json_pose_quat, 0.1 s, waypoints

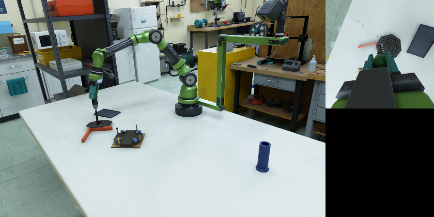R 503 -222 190, 31 -6 -95, -65 -74 -17, 36. Camera 946 965 590, -56 -73 -38, -77 63 -6
{"arm": {"position": [0.503, -0.222, 0.190], "rotation": [0.030, -0.920, 0.358, -0.155], "gripper": 0.036}}

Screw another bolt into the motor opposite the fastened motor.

{"arm": {"position": [0.503, -0.221, 0.183], "rotation": [0.024, -0.922, 0.353, -0.156], "gripper": 0.000}}
